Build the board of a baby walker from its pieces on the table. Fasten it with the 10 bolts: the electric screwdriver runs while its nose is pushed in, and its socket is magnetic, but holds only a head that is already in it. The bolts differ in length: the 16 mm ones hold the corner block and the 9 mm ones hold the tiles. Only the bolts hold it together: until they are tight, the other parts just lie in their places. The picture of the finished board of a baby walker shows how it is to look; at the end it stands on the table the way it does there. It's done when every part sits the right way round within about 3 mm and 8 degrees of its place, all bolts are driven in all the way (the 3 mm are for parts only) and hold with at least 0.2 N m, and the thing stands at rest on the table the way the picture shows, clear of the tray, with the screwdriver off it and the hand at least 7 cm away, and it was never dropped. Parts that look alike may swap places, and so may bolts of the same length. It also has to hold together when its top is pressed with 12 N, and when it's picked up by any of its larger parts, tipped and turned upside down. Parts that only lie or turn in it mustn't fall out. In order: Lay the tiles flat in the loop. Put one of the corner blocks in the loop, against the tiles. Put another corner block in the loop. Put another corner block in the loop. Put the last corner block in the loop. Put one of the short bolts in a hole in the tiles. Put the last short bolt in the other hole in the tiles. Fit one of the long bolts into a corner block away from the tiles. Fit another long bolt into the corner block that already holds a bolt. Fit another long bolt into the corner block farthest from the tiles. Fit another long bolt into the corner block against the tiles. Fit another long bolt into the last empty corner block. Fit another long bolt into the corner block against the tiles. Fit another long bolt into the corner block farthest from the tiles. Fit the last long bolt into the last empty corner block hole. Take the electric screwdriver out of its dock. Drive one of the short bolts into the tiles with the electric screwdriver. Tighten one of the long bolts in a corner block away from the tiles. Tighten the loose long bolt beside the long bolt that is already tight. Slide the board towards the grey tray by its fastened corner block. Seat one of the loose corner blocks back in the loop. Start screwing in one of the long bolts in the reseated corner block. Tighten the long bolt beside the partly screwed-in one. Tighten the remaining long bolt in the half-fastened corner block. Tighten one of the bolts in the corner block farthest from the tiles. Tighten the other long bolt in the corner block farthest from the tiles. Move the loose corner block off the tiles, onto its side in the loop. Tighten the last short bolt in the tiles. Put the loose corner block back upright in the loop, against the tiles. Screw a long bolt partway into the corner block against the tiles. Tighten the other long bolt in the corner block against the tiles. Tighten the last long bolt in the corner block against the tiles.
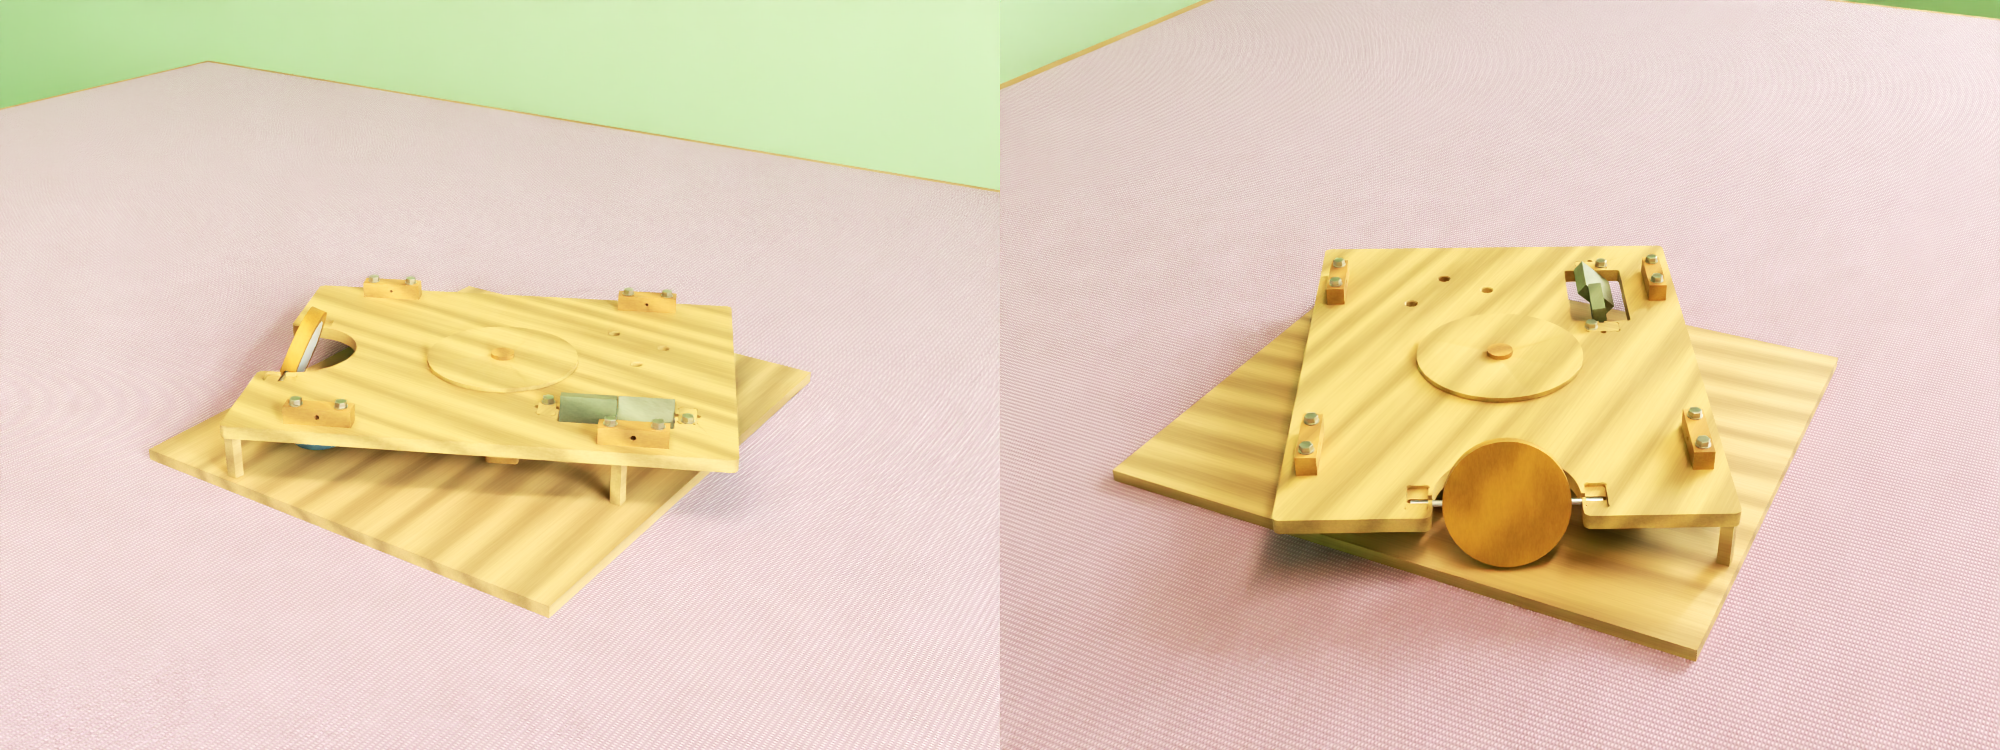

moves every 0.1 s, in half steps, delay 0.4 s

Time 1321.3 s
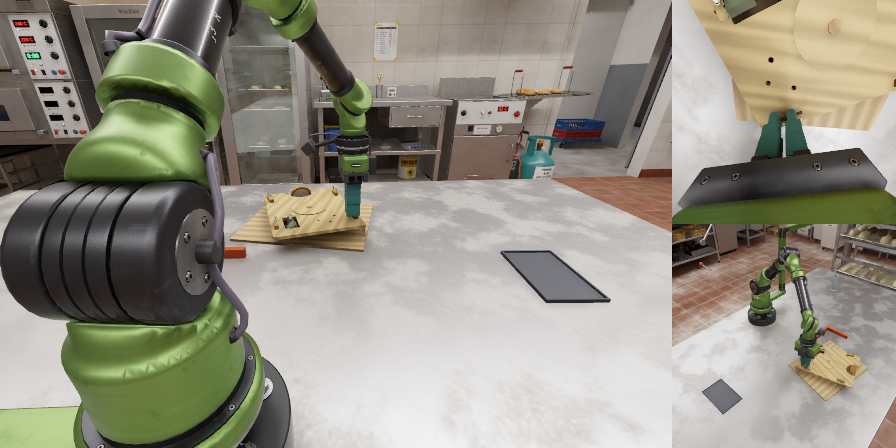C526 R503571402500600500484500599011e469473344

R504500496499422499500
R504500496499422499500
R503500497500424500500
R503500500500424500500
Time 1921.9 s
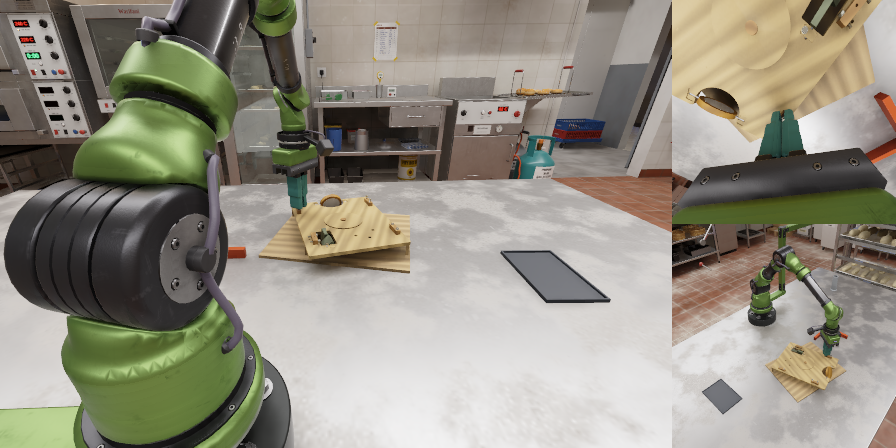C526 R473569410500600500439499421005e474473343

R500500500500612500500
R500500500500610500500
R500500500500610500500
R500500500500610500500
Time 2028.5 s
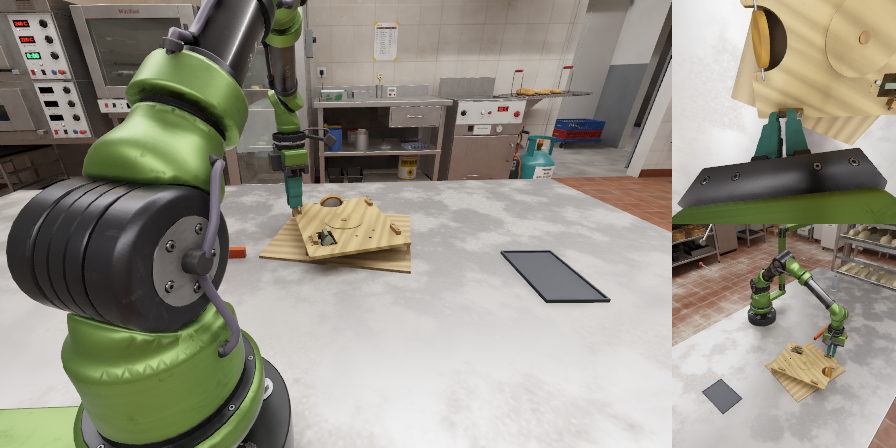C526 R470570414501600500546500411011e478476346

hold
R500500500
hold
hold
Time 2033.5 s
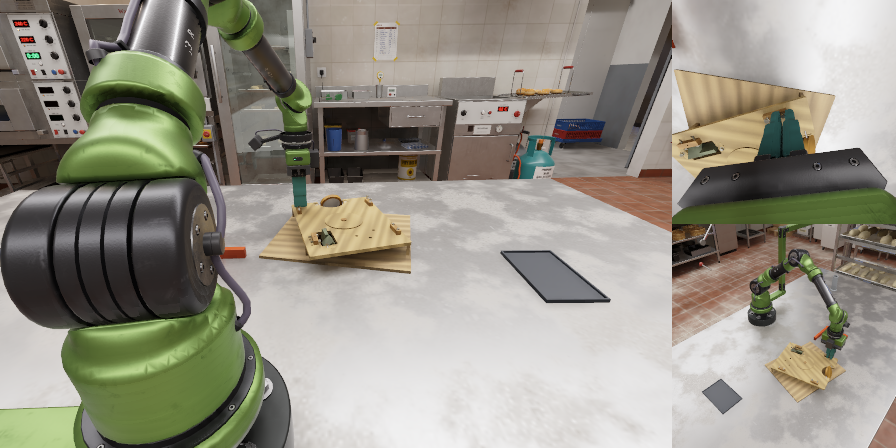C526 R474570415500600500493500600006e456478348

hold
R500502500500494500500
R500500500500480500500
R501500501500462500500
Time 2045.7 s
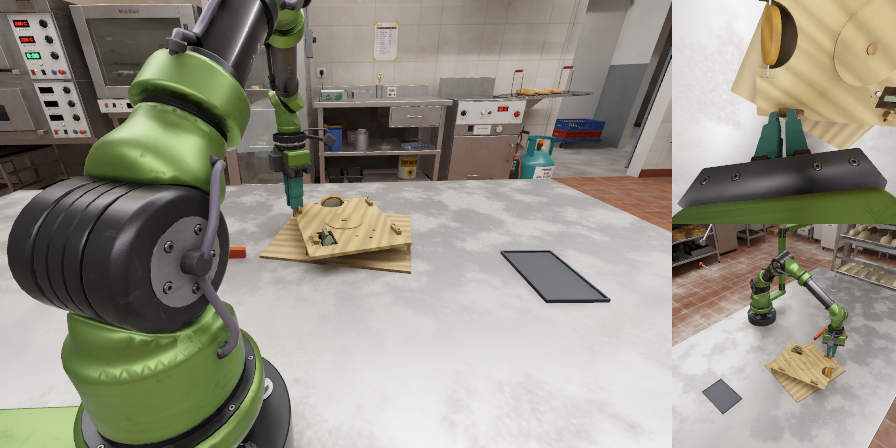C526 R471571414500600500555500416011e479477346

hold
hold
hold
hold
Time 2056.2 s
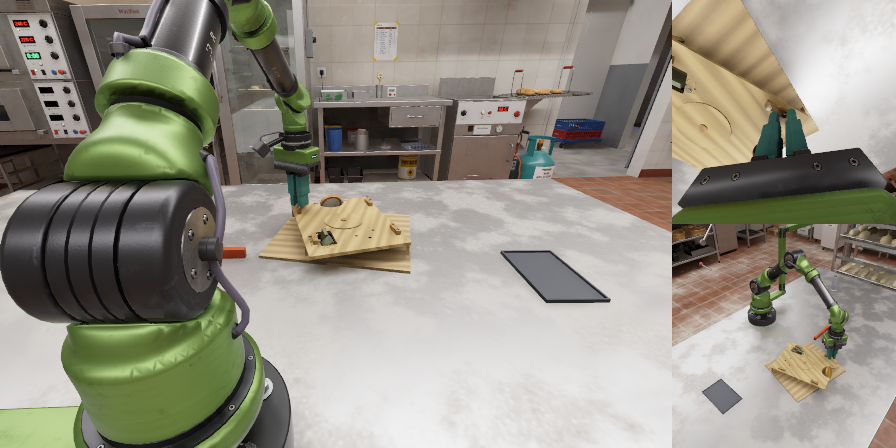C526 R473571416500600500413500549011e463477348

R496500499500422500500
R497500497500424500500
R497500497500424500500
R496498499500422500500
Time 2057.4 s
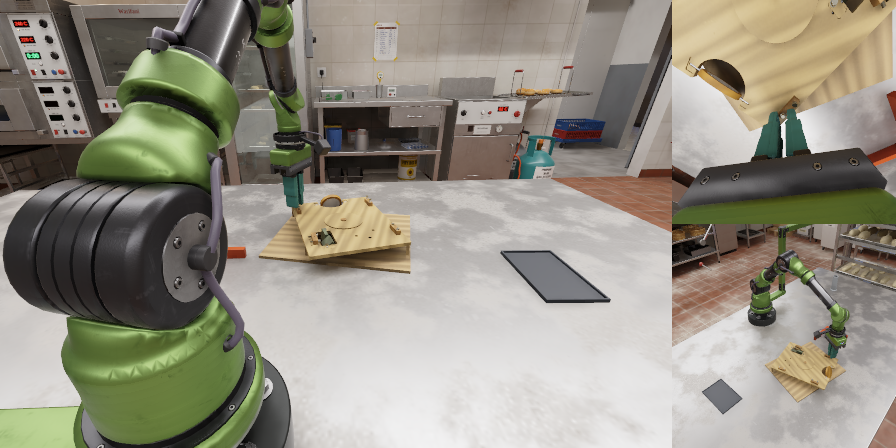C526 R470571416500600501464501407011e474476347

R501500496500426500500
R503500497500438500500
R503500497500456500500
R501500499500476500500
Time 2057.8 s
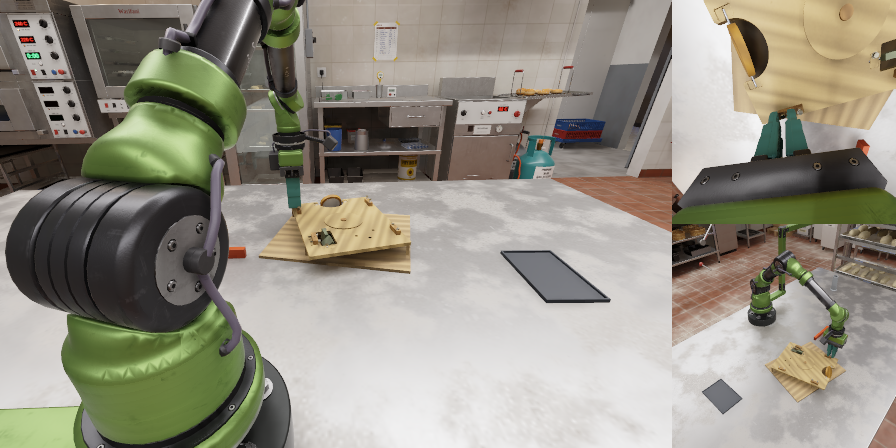C526 R470571415500600500520500402011e477477346

hold
hold
hold
hold
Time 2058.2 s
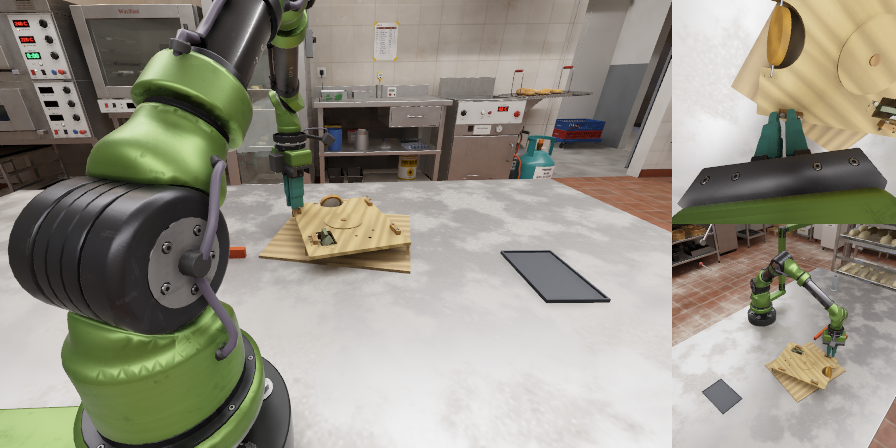C526 R471571414500600501561500421011e480477345

hold
hold
hold
hold
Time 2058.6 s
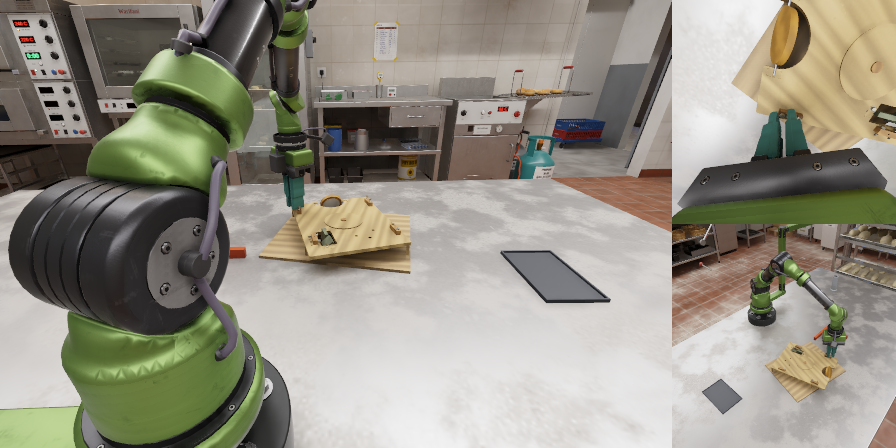C526 R471571414500600501564500423011e480477345

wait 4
R500500500500500500497
hold
hold
R500500500500500500497
hold
hold
R500500500500504500500
R501500501500518500500
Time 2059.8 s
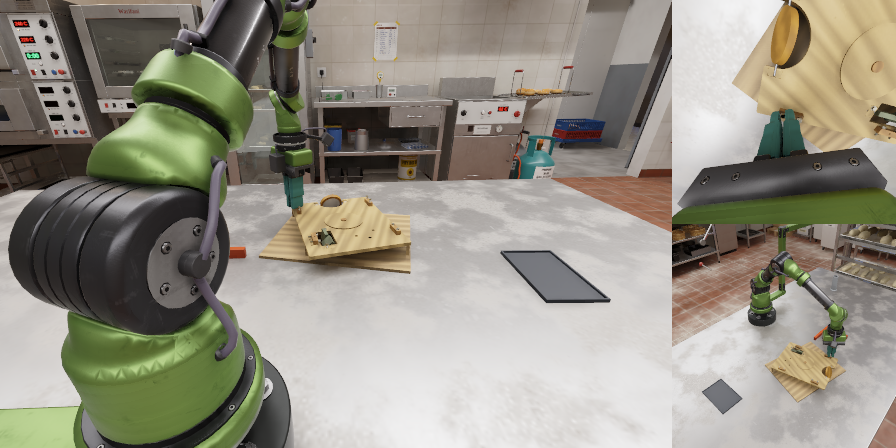C526 R471571414500600501564500423007e480477345

R501500501500534500500
R500500503500554500500
R500500503500570500500
R500500503500578500500
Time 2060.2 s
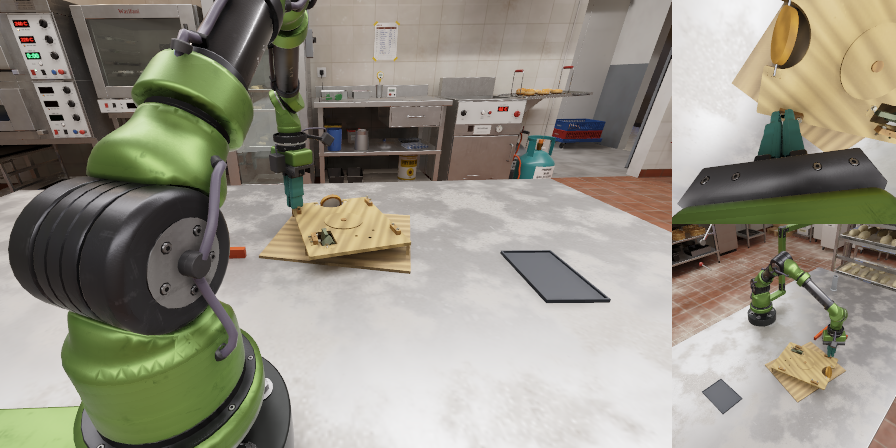C526 R471571414500600501563501423006e480477345

R500500503500578500500
R502500504500578500500
R503500503500578500500
R503500503500578500500
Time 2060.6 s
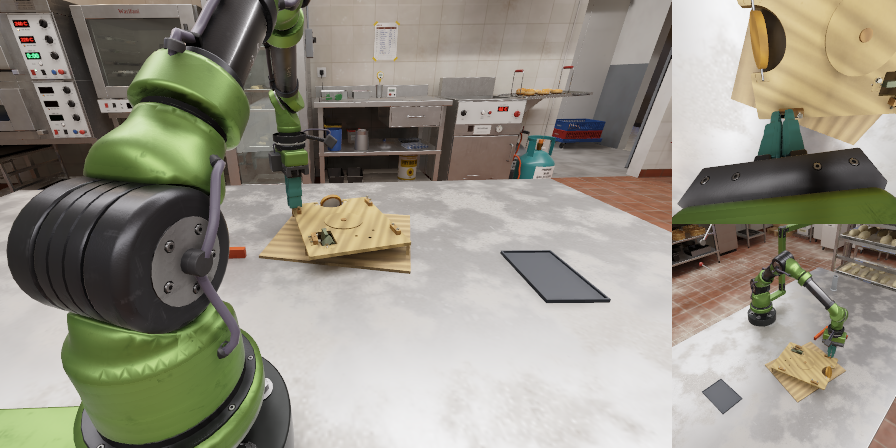C526 R470571414500600501531500405006e478477346

R504500504499578499500
R504500504499578499500
R507500504500578500500
R507500504500578500500
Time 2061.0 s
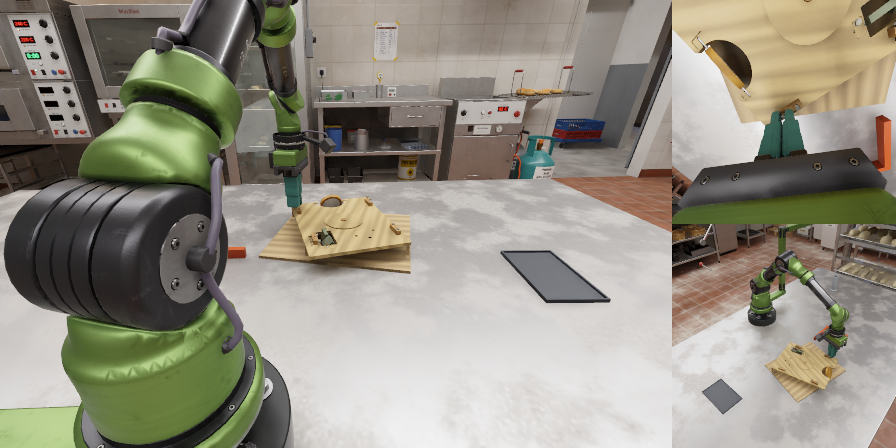C526 R470571415500600501481501402006e474476346

R506500503501578499500
R504500501501578499500
R504500501500578500500
R504500501499576499500
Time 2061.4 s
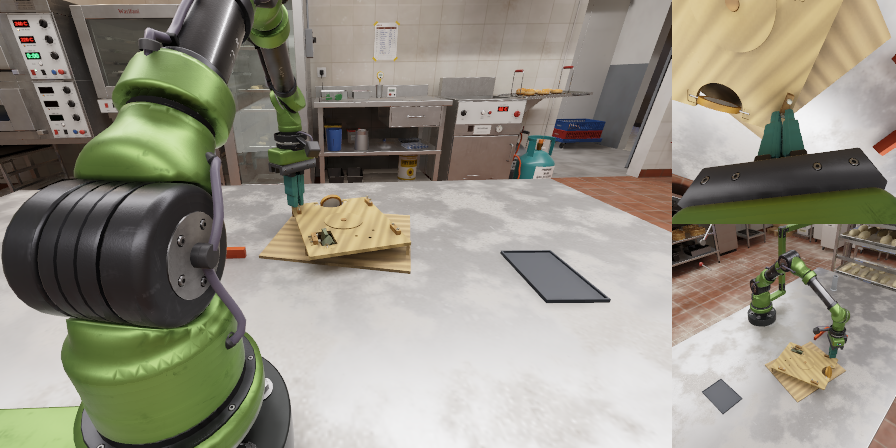C526 R471571416500600500426500433006e471477347

R504500498499576499500
R504500498500578500500
R504500498500578500500
R503500497500578500500
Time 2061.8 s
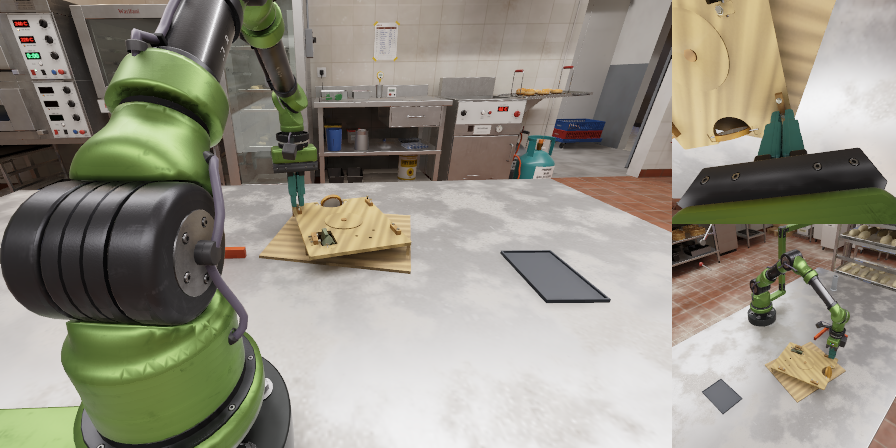C526 R472571417500600500401500484006e467477348

R503500497500578500500
R503500497500576500500
R503500497500576500500
R501500496500578500500
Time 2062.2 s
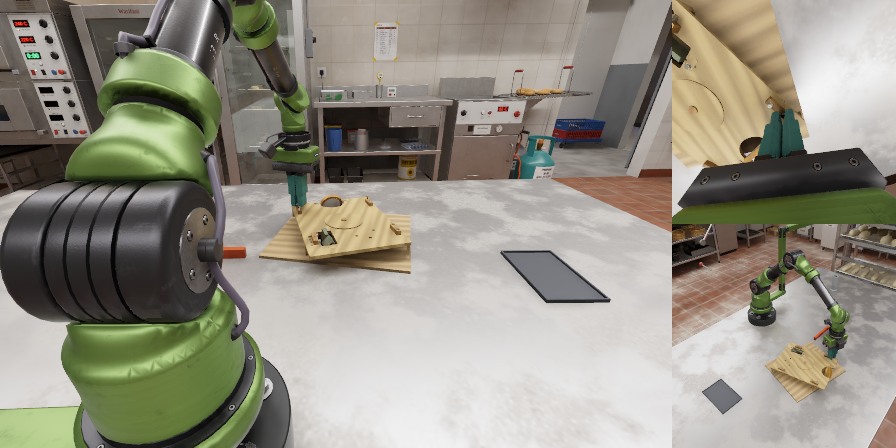C526 R473571416500600500408500540006e464477348

R501500496500578500500
R500500494500576500500
R500500494500574500500
R500500494500560500500
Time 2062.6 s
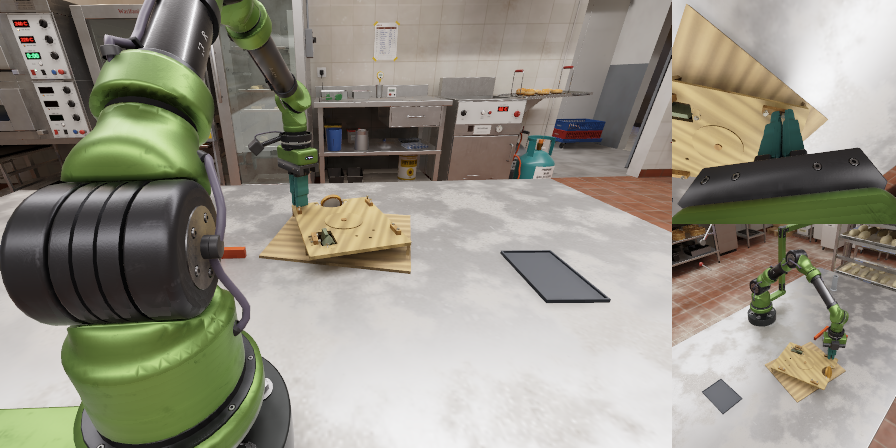C526 R473571416500600500445500583006e460477348

R500500497499542501505
R500500497499522501500
hold
hold
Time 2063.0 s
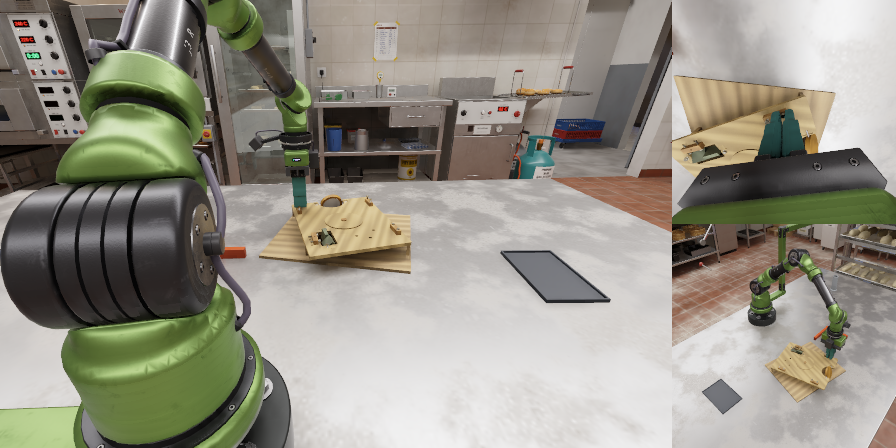C526 R474571415500600501498499600006e456477348

hold
hold
R501498501500496500500
R501498501500482500500
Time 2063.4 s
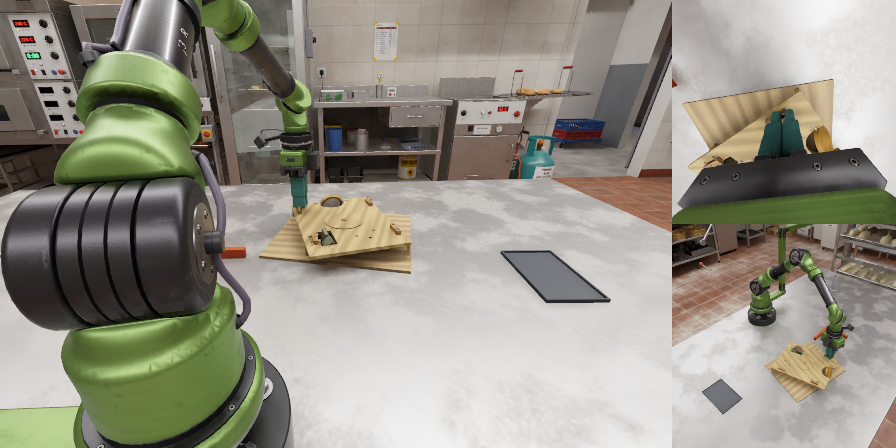C526 R474571415500600501518500598006e454478348

R500500503500466500500
R499500504500446500500
R500500503499430499500
R500498503500422500500
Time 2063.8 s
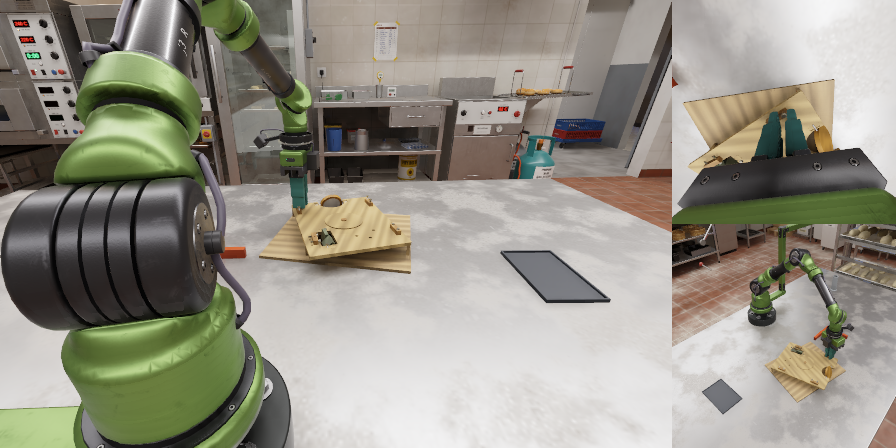C526 R474571414500600500517500599011e454478348

R497498503500422500500
R496500504500422500500
R496500504500422500500
R497500503500424500500
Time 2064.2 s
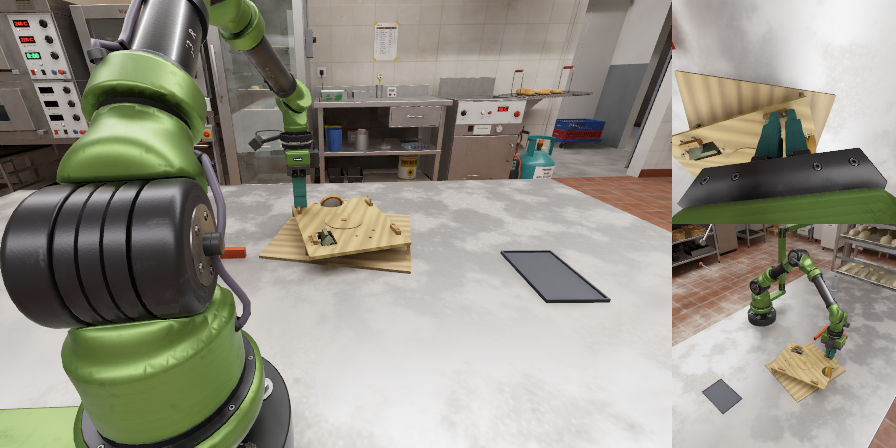C526 R474571415500600500480500598011e457477348

R497500503500424500500
R499502501500422500500
R497502500500422500500
R497500500500422500500
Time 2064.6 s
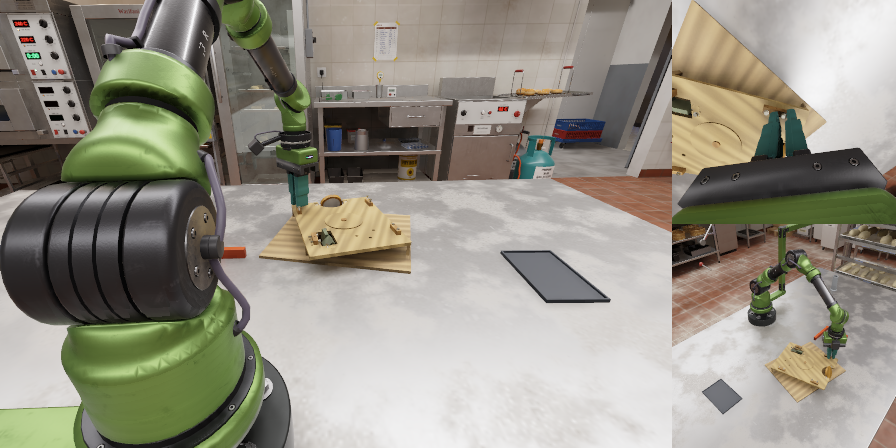C526 R473570416500600500430500571011e461477348

R496500502500422500500
R496500502500422500500
R496502499500424500500
R496500499500424500500
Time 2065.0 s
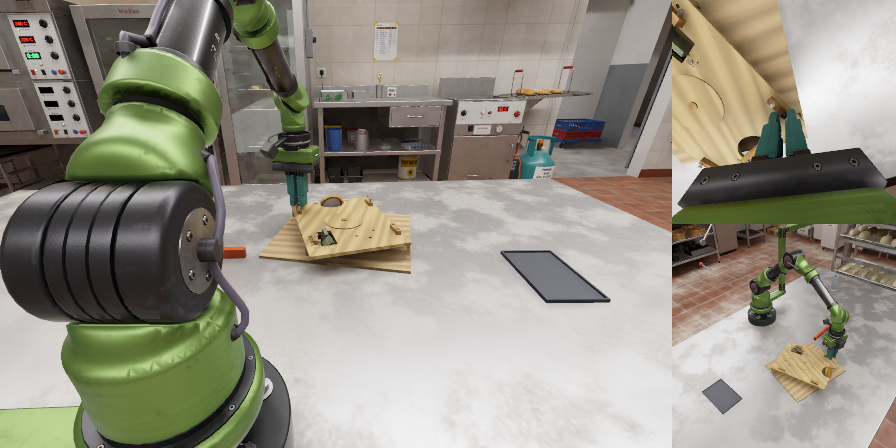C526 R472571416500600500402500522011e465477348

R497498497500422500500
R497498497500422500500
R497500497500422500500
R499500499500424500500
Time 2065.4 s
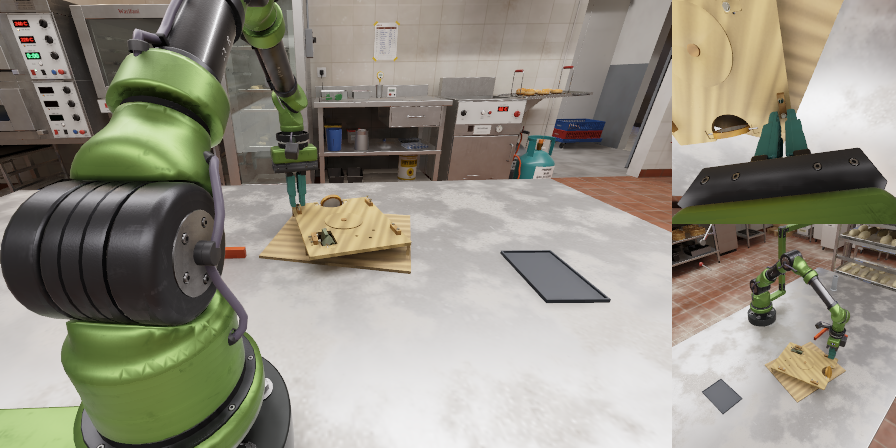C526 R472571416500600500406500465011e468477348

R500500497500424500500
R498500496500422500500
R498500496500422500500
R498502496500422500500
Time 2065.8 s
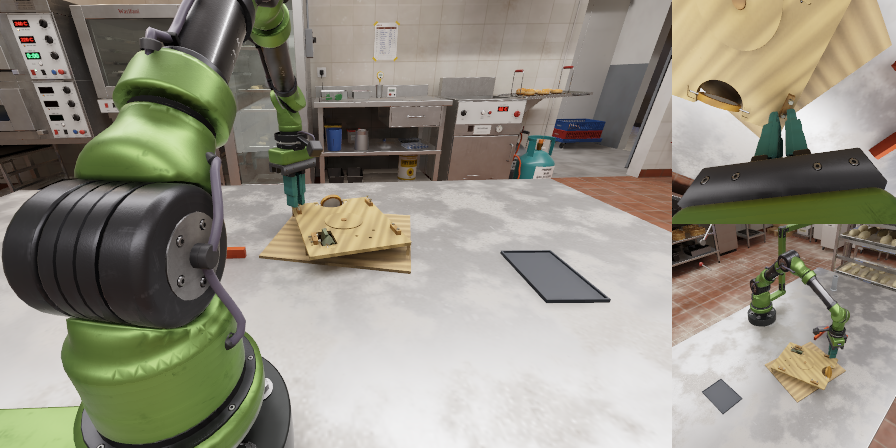C526 R471570416500600500440500420011e472477347

R501502496500422500500
R501500496500422500500
R500500497500426500500
R501500499500440500500
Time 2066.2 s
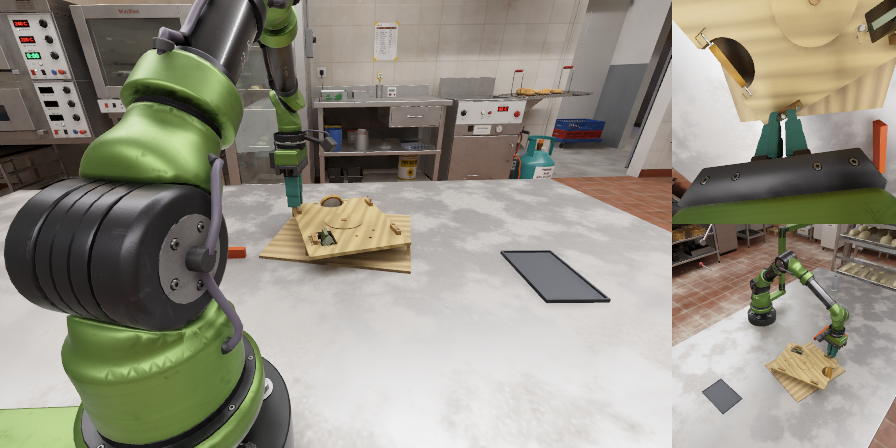C526 R471570415500600500493500400011e476477346

R501500499500458500500
R501500499500478500500
hold
hold
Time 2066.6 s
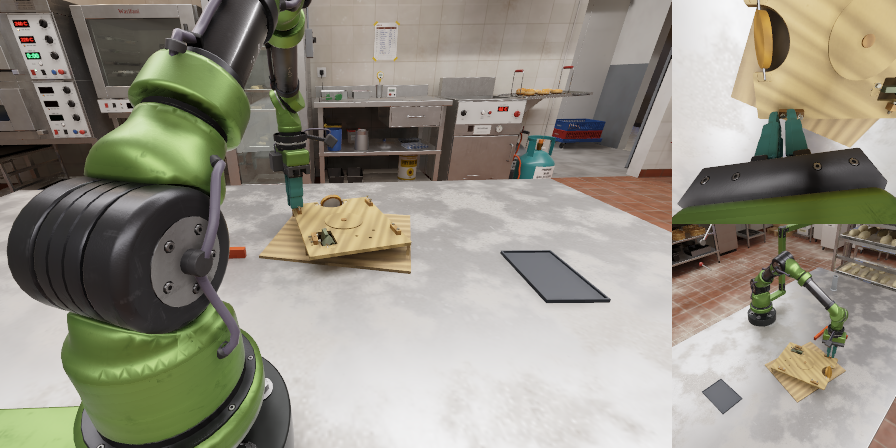C526 R471571414500600500548500412011e479477346

hold
hold
hold
hold
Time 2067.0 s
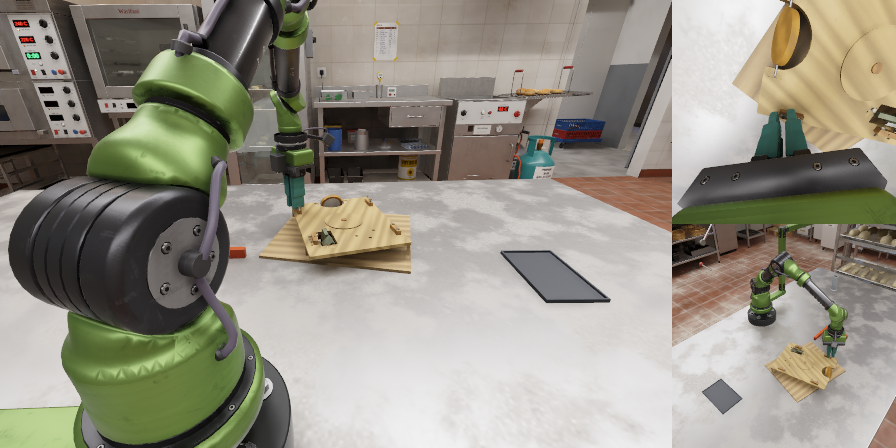C526 R471571414500600500564500424011e480477346

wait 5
R500500500500500500497
hold
hold
R500500500500500500497
hold
hold
R500500500500500500508
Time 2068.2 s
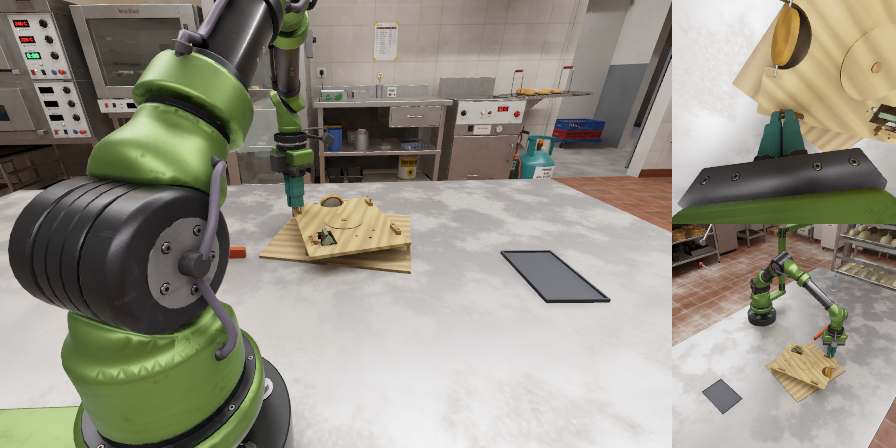C526 R471571414500600500564500423007e480477346

R500500500500512500500
R499500501500528500500
R499500501500548500500
R499500504500566500500
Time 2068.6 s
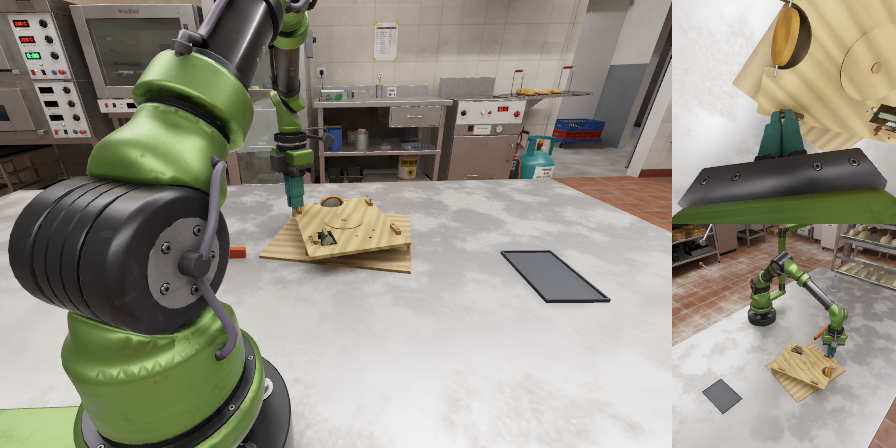C526 R471571414500600500564500423006e480477346

R499500504500574500500
R499502504500576500500
R500502506500578500500
R500502506500578500500
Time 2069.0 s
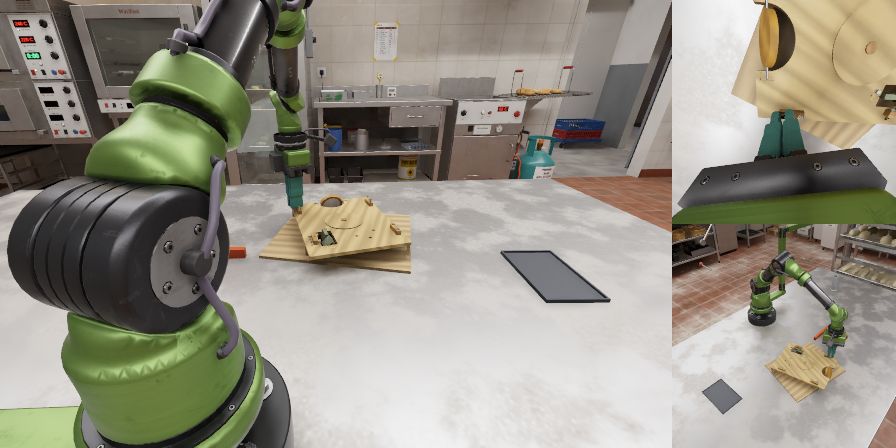C526 R471571414500600500542500409006e479477346

R502502504501578499500
R502500504501578499500
R502500504500576500500
R502500504501576501500
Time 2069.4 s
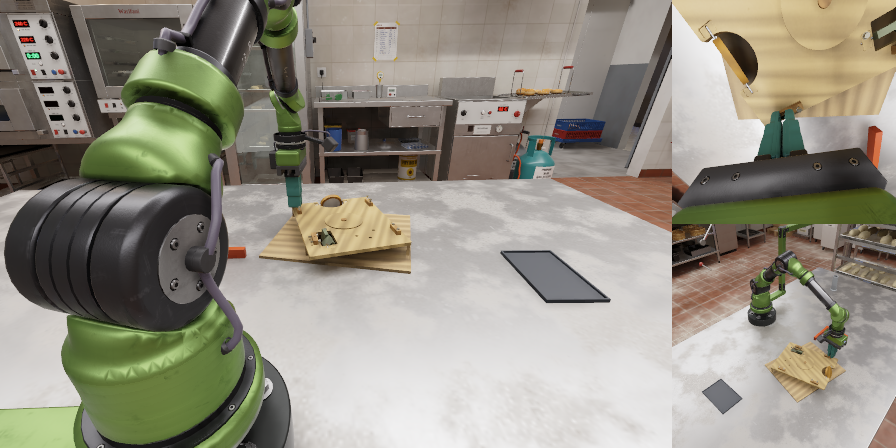C526 R471571415500600500486500401006e475477346

R502500504501578501500
R503500506500578500500
R502500504500578500500
R503500503501576499500
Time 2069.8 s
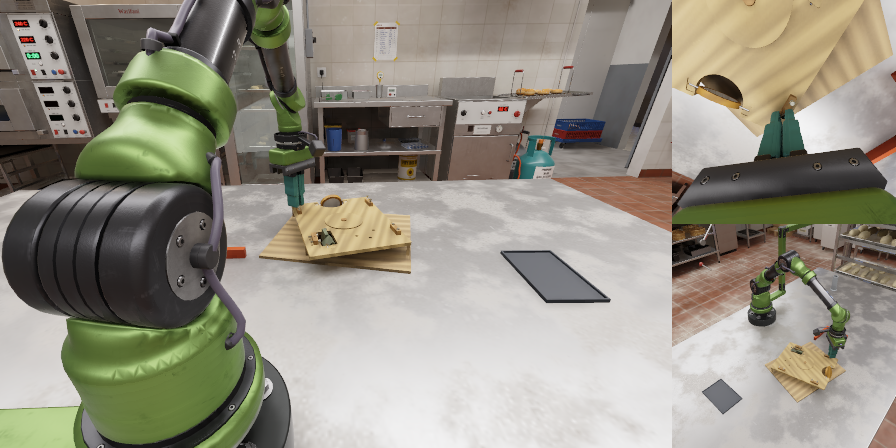C526 R471571416500600499435500424006e472477347

R503500503501576499500
R504500501501578501500
R504500501501578501500
R504500501500578500500
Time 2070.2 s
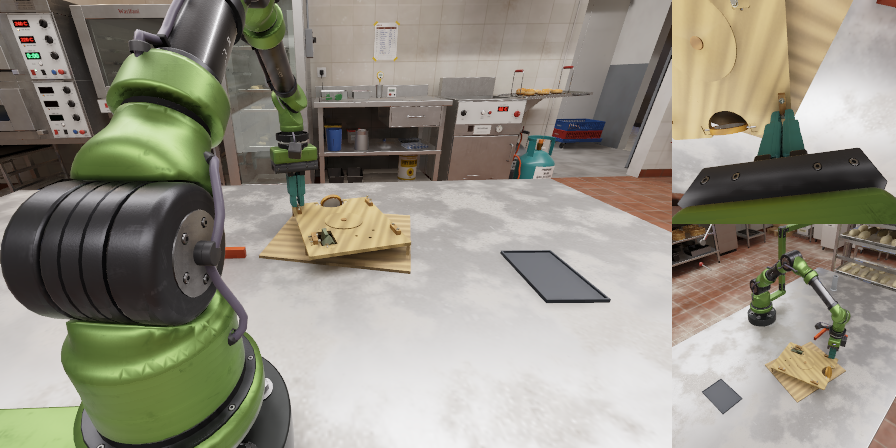C526 R472571416500600499404500472006e468477348

R504500498500578500500
R504500498501578499500
R503500497501578499500
R504500496500576500500
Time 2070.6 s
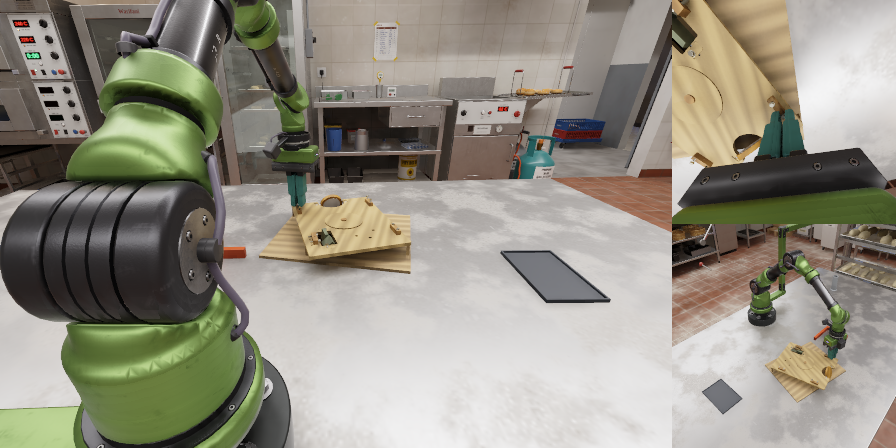C526 R472571416500600499404500528006e465477348

R504500496500576500500
R504500496500578500500
R503500494500578500500
R501500496500578500500e487500499
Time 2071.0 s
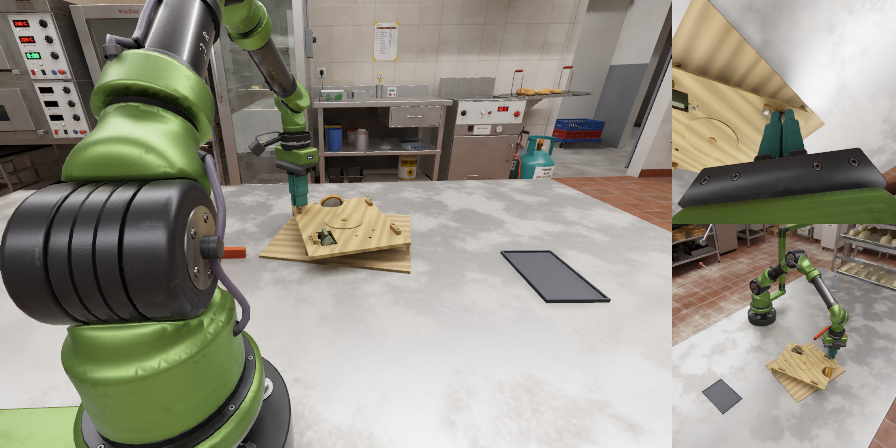C526 R473571416500600500435500576006e461477348

R501500496500566500500
R501500496499550499514
R501498499499530499505
hold
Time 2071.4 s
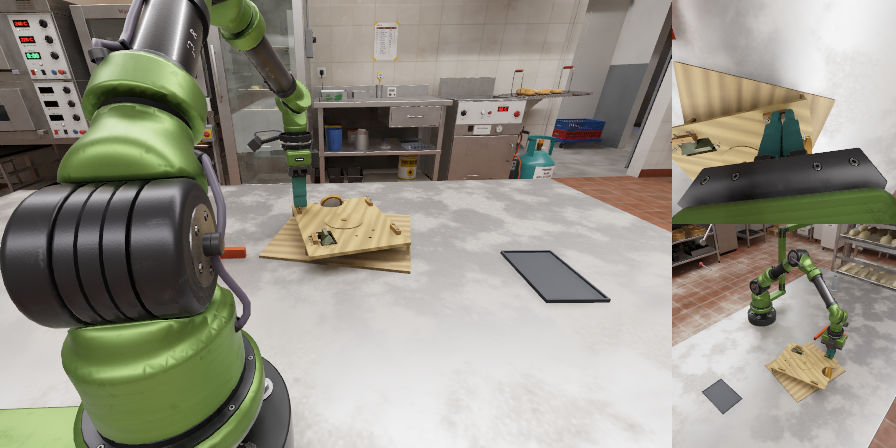C526 R473571415500600500486499599006e457477348

hold
hold
R499500499500488500500
R499500499500472500500
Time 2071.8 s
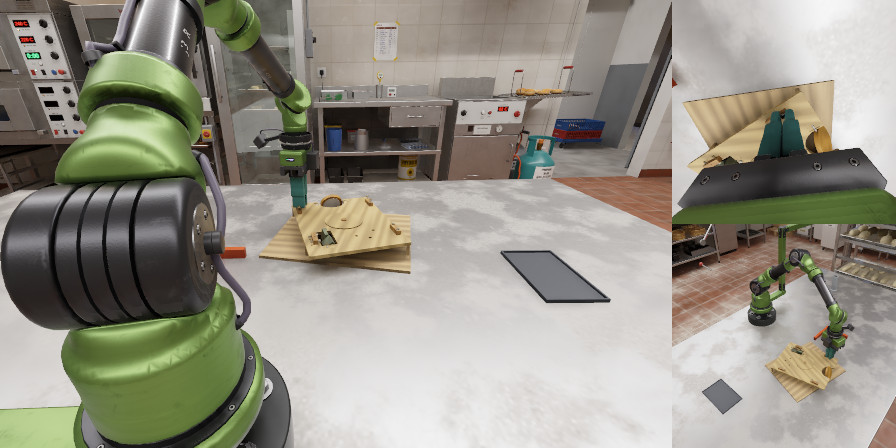C526 R473571415500600500518500598006e455478348

R500500500500452500500
R500500503500434500500
R502500504500426500500
R499502504500422500500
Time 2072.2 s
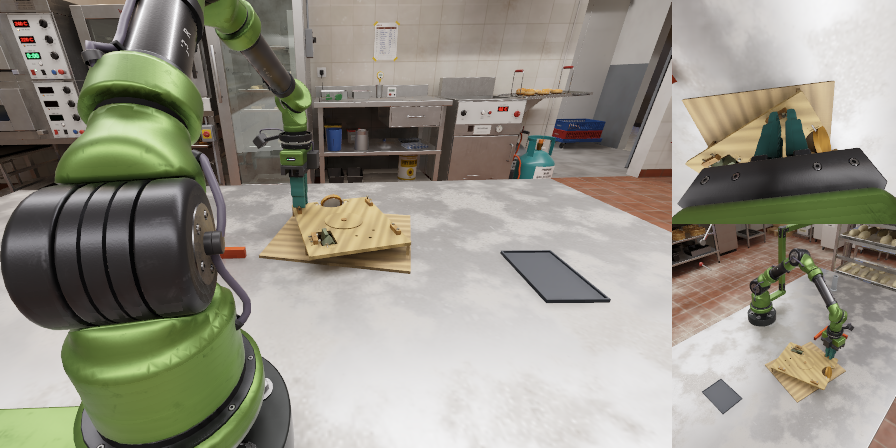C526 R474570415500600500512500599011e455478348

R496500504500422500500
R497500506500422500500
R497500506500424500500
R497500503500424500500
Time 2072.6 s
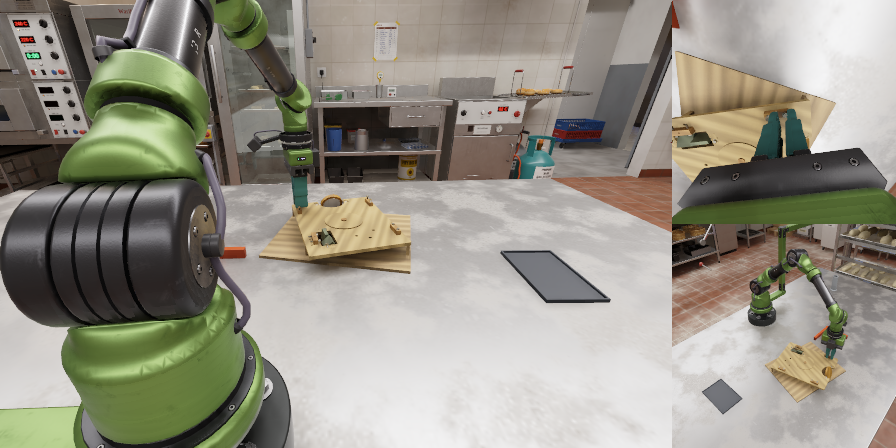C526 R474571415500600500465500594011e458477348

R496500502500422500500
R496500502500422500500
R494500500500422500500
R496500499500422500500
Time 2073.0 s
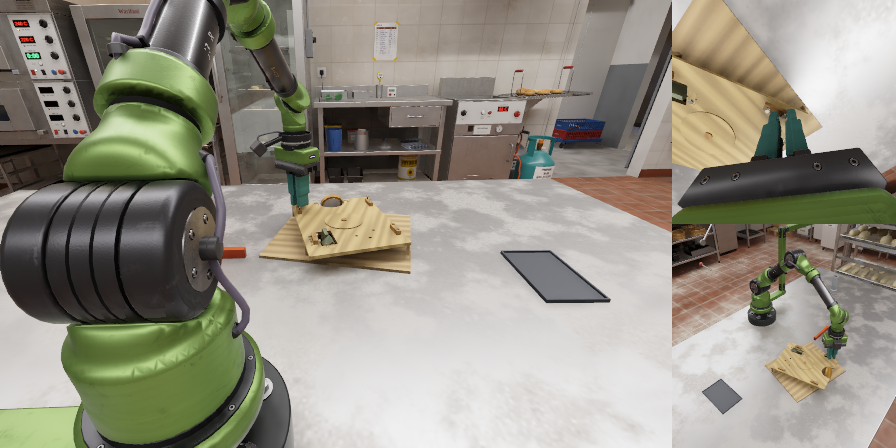C526 R473571416500600500420500560011e462477348

R496500499500422500500
R496500499500424500500
R496500499499424499500
R496500499499422499500
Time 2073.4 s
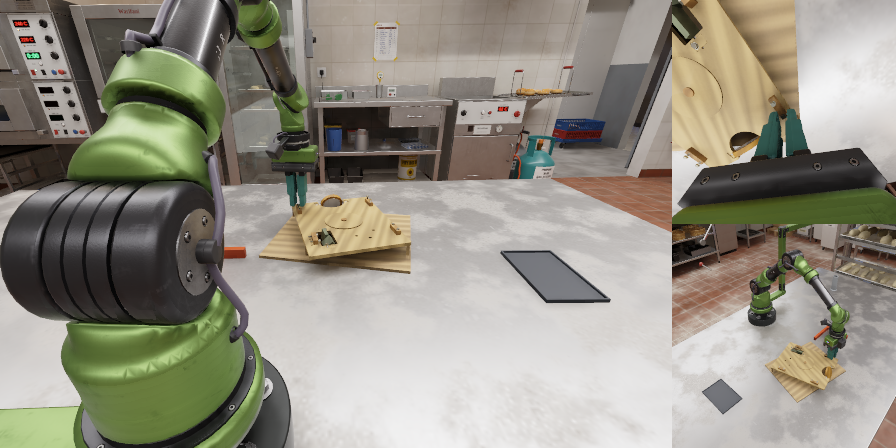C526 R472571416500600500400500506011e466477348

R497500500500422500500
R497500497500422500500
R498500496500424500500
R497500497500424500500
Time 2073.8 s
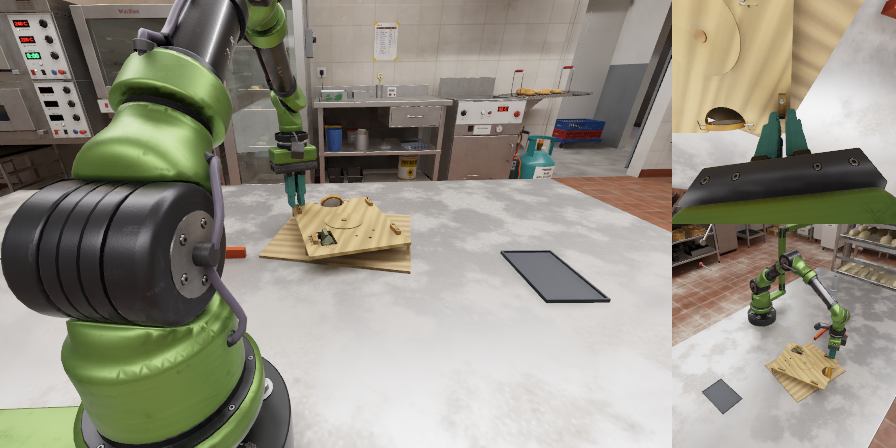C526 R471571416501600500413500451011e469477347

R499500499500422500500
R498500496500422500500
R500500494500422500500
R501500496500422500500
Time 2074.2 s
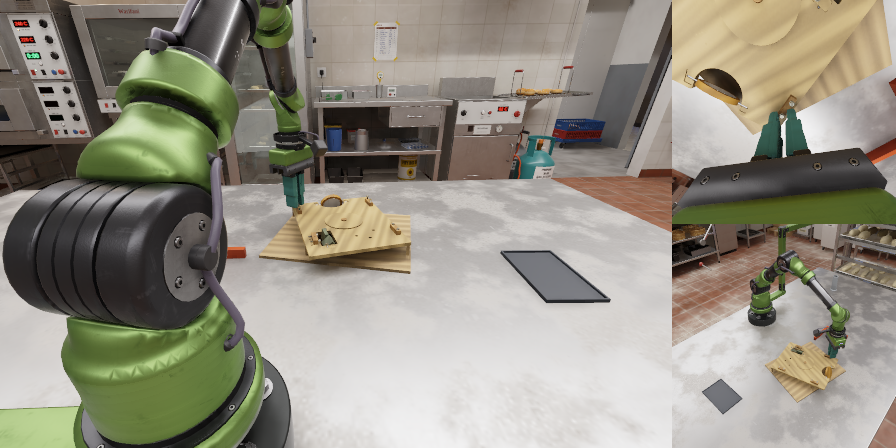C526 R471571416500600500453500412011e473477347

R503500497500422500500
R503500497500424500500
R501500499500434500500
R499500499500450500500
